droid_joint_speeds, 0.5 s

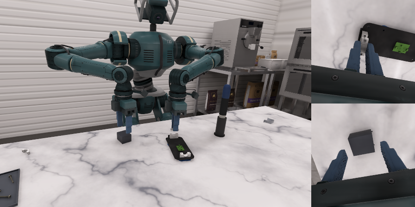R joints 75 62 -88 111 -100 83 -54, 416 -278 64, 0 0 -100, 97 24 0, 62. L joints 87 -4 -104 66 -87 76 146, 477 -79 57, 0 0 -100, 97 -24 0, 11. Torso joints 340. Base. Camera 1050 -436 373, -86 40 -31, 41 91 4

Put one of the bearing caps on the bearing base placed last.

[0.00, 0.00, 0.00, 0.00, 0.00, 0.00, 0.00, 0.43, -0.02, -0.01, -0.01, -0.02, -0.01, -0.02, -0.01, 1.00, 0.000, 0.000, 0.000, 0.000]
